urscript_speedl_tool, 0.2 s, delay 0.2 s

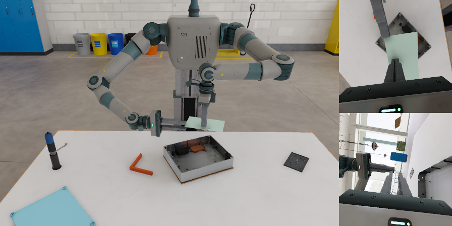R 66 627 1080, 98 -1 -20, 1 100 0, 20. L 164 610 1069, 0 100 -1, 29 1 96, 3. Base. Camera 896, 0 46 89, 100 1 0

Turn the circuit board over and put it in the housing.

speedl(in_tool([0.001, -0.001, -0.134, 0.00, 0.00, 0.00]), a=5) # right
rq_move(215) # right
speedl(in_tool([0.000, 0.002, 0.000, 0.00, 0.00, 0.00]), a=5) # left
rq_move(247) # left
set_base([0.000, 0.000, 0.00])
